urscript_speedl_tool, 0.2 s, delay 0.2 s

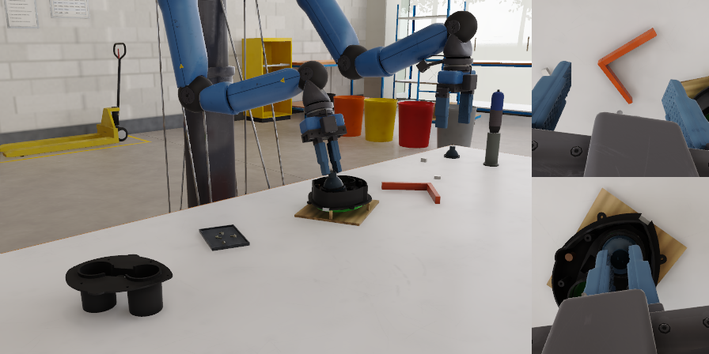R 147 280 1136, 18 92 -36, -95 6 -32, 18. L 463 188 1250, 0 100 0, -77 0 -64, 94. Base. Camera 389, 0 25 97, 100 1 0

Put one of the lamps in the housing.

speedl(in_tool([-0.002, -0.006, 0.006, -0.15, 0.00, -0.07]), a=5) # right
rq_move(255) # right
speedl(in_tool([0.000, 0.000, 0.000, 0.00, 0.00, 0.00]), a=5) # left
rq_move(0) # left
set_base([0.000, 0.000, 0.00])
